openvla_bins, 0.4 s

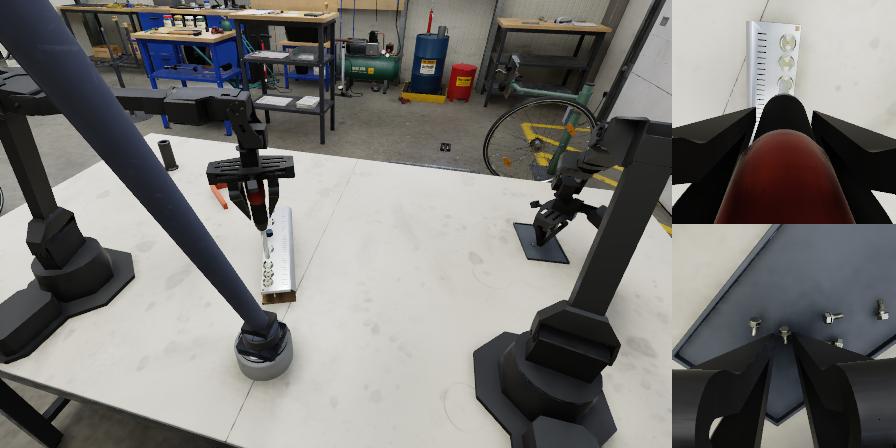R 525 46 863, 1 81 59, 79 -37 49, 11. L -148 -23 659, 1 80 60, -99 10 -11, 35. Camera 571, 1 -80 -60

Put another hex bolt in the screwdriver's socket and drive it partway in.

129 130 128 128 129 128 43 128 128 128 128 128 128 91
